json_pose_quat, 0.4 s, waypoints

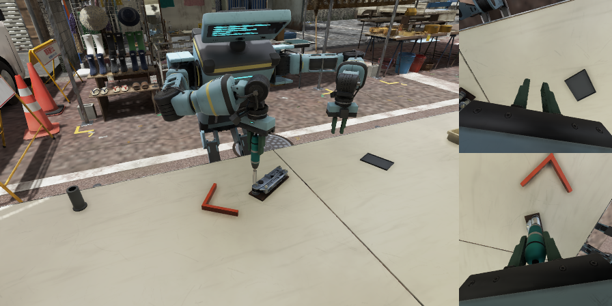R 573 -103 962, 0 0 -100, -87 -49 0, 31. L 454 335 892, 1 0 -100, 43 90 0, 24. Base. Camera 1265 -419 1413, -81 26 -52, 32 95 -3
{"right": {"position": [0.573, -0.103, 0.962], "rotation": [0.002, 0.863, -0.506, 0.001], "gripper": 0.031}, "left": {"position": [0.454, 0.335, 0.892], "rotation": [0.003, 0.221, 0.975, 0.001], "gripper": 0.024}, "base": [0.000, 0.000, 0.000]}

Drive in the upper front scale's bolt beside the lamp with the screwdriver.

{"right": {"position": [0.568, -0.095, 0.959], "rotation": [0.001, 0.863, -0.506, -0.002], "gripper": 0.001}, "left": {"position": [0.454, 0.334, 0.892]}}
